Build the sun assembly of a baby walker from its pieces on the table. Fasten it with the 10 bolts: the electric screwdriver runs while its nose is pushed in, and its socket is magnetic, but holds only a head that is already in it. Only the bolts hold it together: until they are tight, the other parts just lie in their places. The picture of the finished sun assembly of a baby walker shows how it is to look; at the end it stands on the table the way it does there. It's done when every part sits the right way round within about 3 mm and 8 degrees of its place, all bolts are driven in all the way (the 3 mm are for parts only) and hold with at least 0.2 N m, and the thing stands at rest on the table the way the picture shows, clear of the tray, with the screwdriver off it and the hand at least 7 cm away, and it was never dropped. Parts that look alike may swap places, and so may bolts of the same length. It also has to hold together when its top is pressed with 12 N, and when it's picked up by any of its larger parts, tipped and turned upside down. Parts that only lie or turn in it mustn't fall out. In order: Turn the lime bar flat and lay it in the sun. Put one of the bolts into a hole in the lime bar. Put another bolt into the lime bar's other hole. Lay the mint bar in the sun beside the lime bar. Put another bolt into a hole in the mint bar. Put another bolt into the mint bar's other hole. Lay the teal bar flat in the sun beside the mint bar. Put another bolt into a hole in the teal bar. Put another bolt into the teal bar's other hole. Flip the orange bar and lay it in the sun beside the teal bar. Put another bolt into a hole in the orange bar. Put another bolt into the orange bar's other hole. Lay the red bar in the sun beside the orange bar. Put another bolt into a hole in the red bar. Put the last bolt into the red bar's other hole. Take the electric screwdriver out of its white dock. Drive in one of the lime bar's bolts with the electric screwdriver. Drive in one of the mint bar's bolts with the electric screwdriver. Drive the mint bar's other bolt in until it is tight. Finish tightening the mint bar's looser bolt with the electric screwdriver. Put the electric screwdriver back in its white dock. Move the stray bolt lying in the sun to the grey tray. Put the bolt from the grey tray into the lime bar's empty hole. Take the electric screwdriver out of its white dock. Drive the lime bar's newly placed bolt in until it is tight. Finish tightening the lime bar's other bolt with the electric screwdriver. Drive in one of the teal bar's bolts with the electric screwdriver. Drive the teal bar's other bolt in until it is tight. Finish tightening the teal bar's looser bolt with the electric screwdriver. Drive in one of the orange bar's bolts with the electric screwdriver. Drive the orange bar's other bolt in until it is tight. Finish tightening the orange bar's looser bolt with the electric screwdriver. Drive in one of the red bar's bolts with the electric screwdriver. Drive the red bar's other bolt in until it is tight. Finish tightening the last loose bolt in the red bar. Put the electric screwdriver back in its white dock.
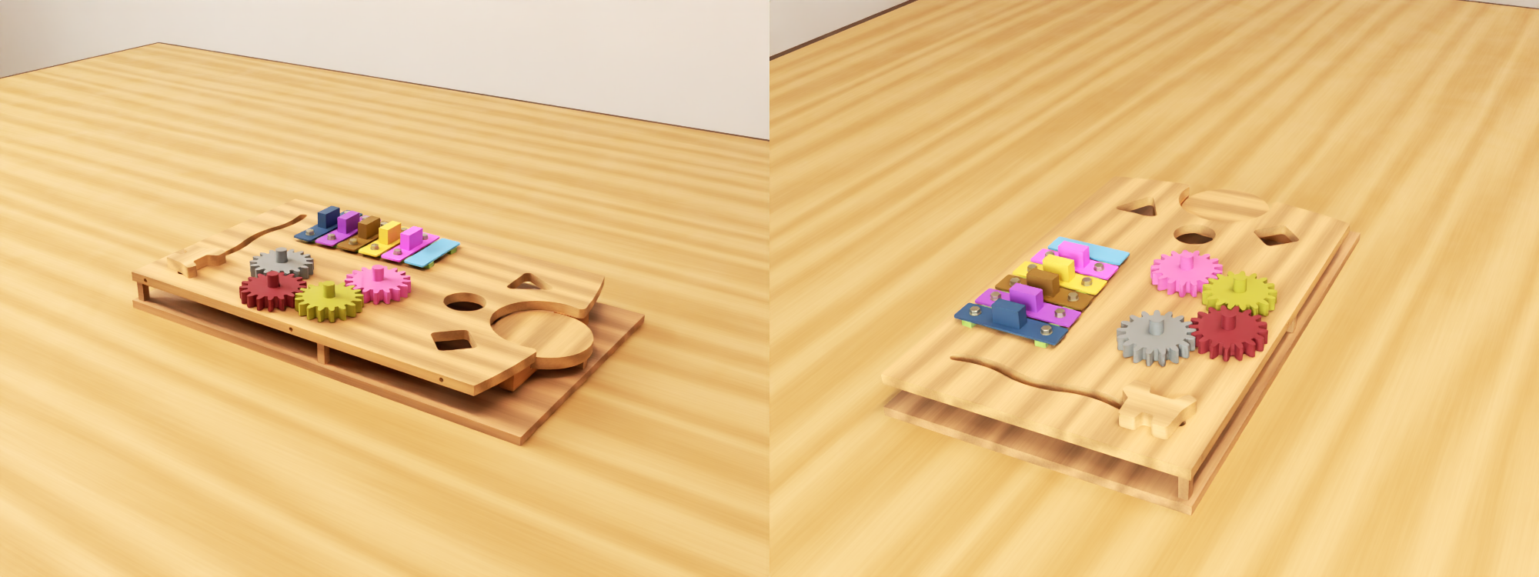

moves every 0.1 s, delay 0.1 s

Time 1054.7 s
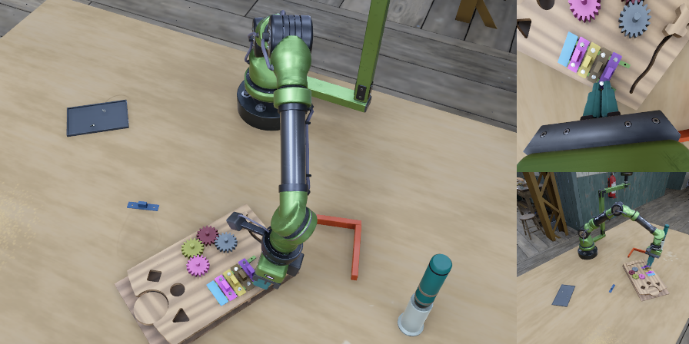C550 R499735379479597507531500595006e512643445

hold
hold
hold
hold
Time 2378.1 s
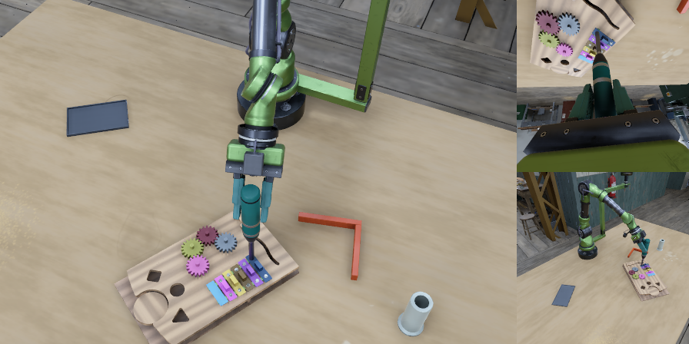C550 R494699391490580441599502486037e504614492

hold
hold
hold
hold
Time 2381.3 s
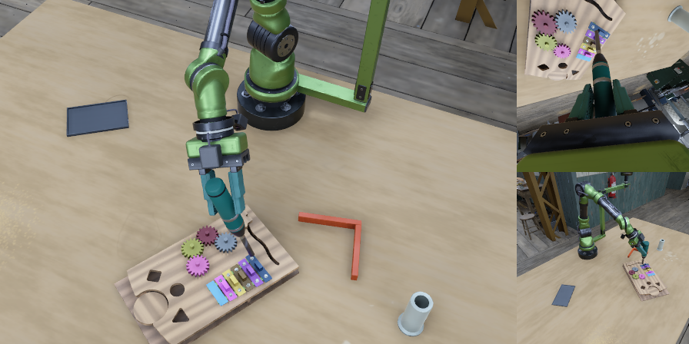C550 R484695391513578438595474486037e498614493

R523497488501500512500
R521499488501500511500
R518501490501500510500
R513501493500500507500
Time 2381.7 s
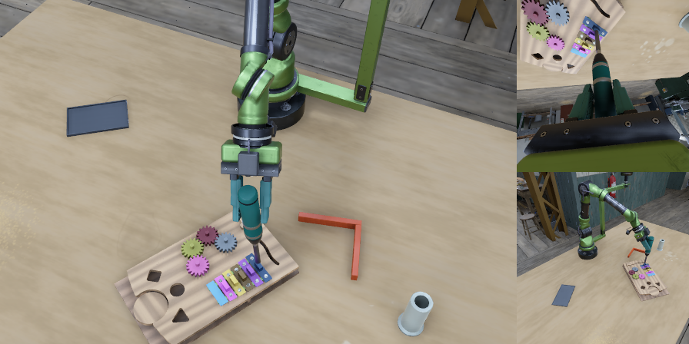C550 R495694386496581441599495486037e502614490

R506500497
R501499499500501501500
hold
hold
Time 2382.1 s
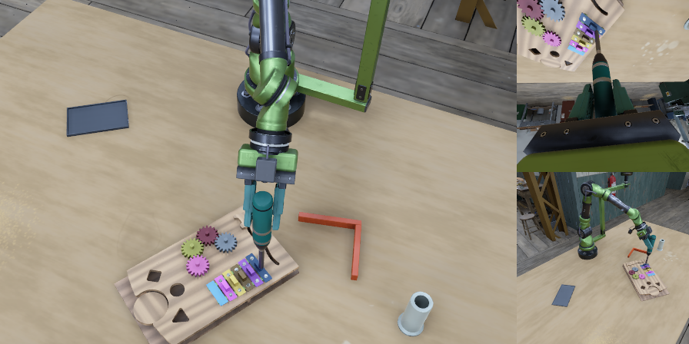C550 R499694384490581442599502485037e504615487

hold
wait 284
R502500497
R505501494
R506503493
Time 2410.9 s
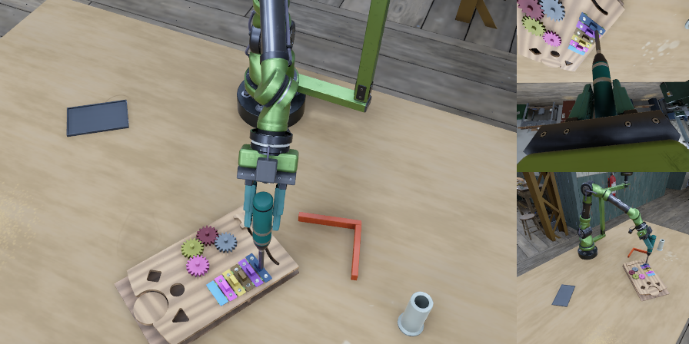C550 R499694383490581442599502485037e504615487

R506503494
R504503496
R500503499
R499503500
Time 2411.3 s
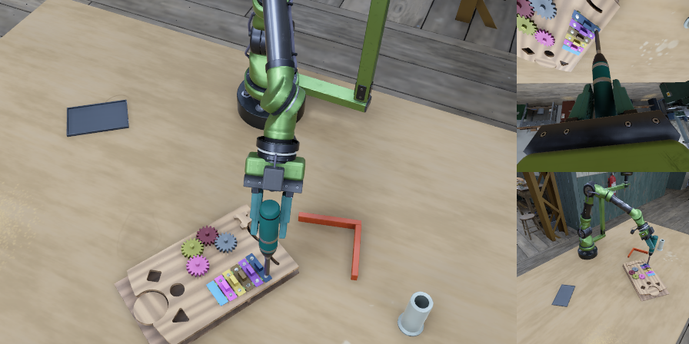C550 R501696380490581442599502485037e504616484

R499503501
R500502501
R500502501
R500504501
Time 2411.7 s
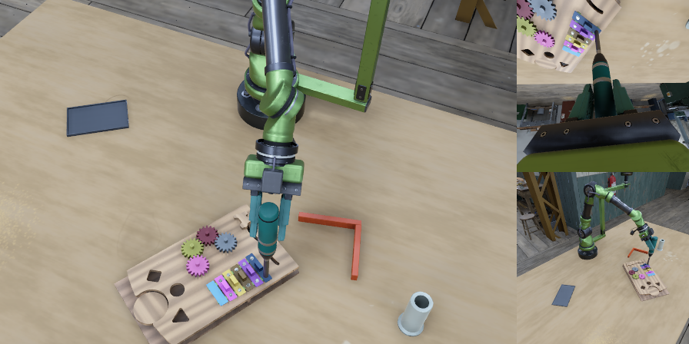C550 R501697380490581442599502485037e504616483

R500505501
R500506500
R500507500
R500506501
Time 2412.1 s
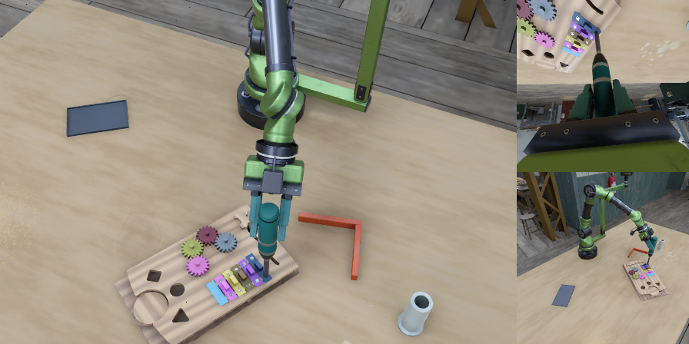C550 R501698381489580442599502485037e504616483

R500505501
hold
hold
R500505501
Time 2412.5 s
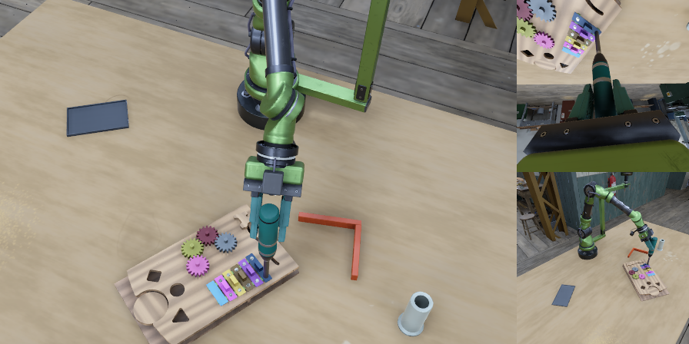C550 R501699381489580441599502485037e504616483

R500506501
hold
hold
hold
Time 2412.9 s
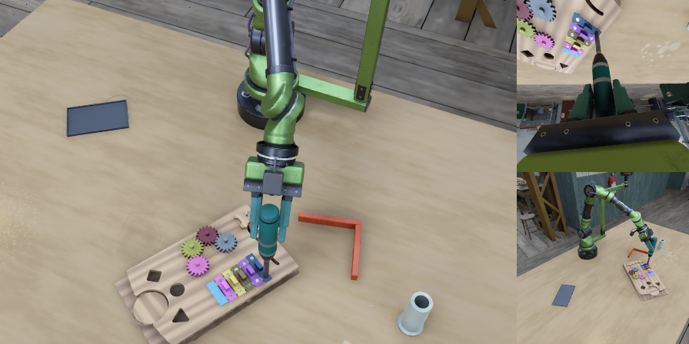C550 R501699381489580441599502485037e504616483

hold
R500505501
hold
hold
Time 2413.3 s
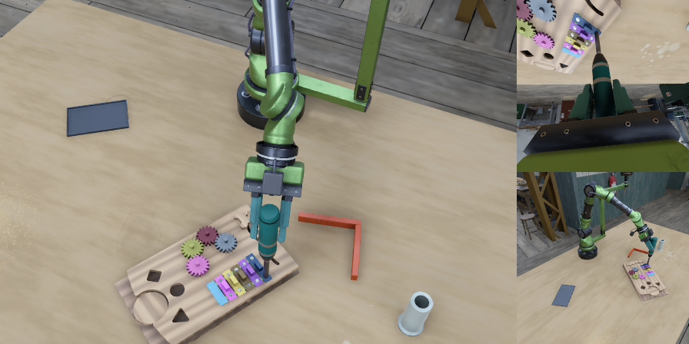C550 R501699381490580441599502486037e504616483

hold
hold
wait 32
R501504500501500500500
R502501499501500502500
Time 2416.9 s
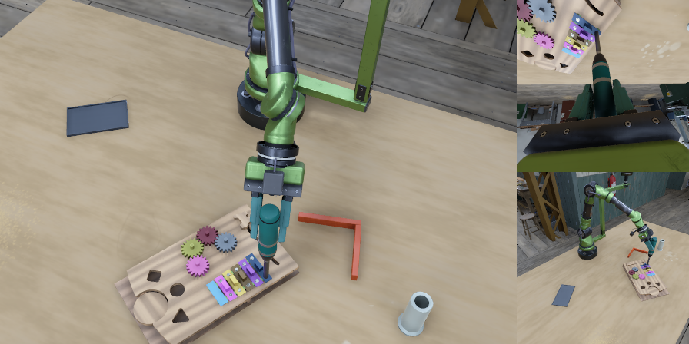C550 R501699381489580441599503485037e504616483

R506501499502500504500
R510502498502500508500
R513503498502500510500
R514504498502501511500
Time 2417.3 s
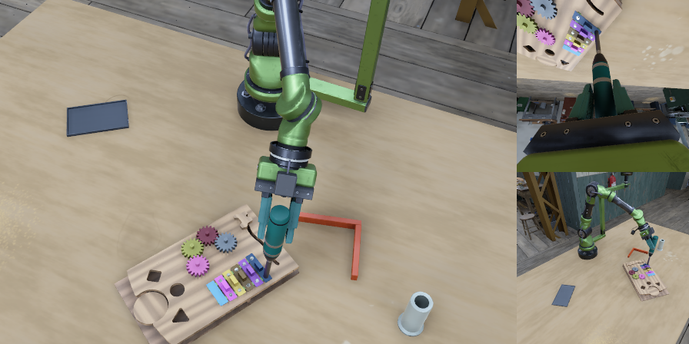C550 R504698380483580443598510486037e506616481

R515505498502500512500
R515506498503500512500
R514506498503500511500
R513507498502500510500
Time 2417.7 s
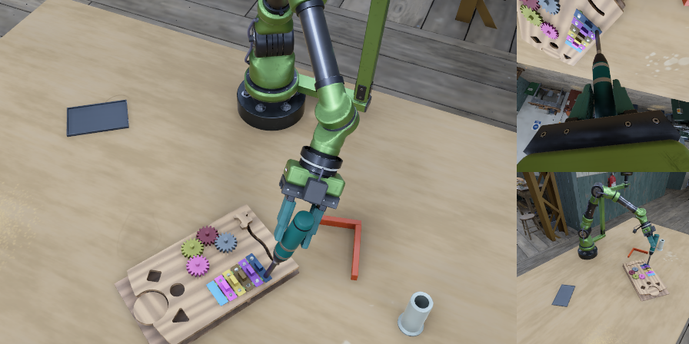C550 R512700379466577446594531486037e512618476

R511506498502500508500
R506505499501500504500
R502503500500500501500
hold
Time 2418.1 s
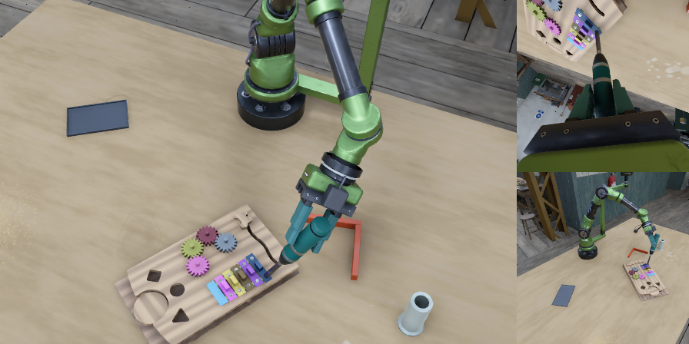C550 R516701378458574448590542487037e517621472

R500501500
R500500500
R500499500
R500497500
R500495500
R500493500
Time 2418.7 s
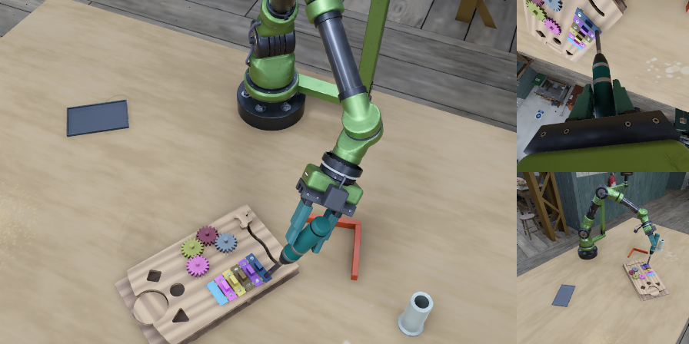C550 R516701378458574448590541487037e517621472

R497489500500500498500
R492485502499500494500
R487486504498500490500
R483490504498500487500
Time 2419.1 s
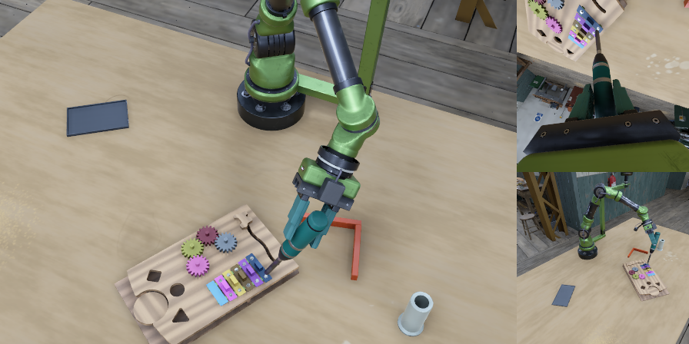C550 R514697378462576447592537486037e514619475

R480494503498500485500
R479496503497500484500
R482497503497500486500
R485499502498500489500
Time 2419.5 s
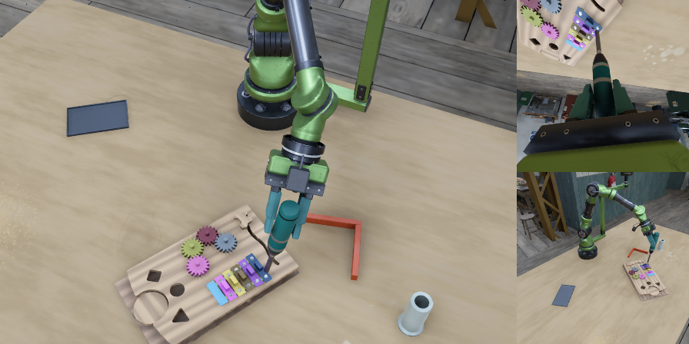C550 R506694380480581444598514486037e508616482

R490500501498500492500
R495500500
hold
hold
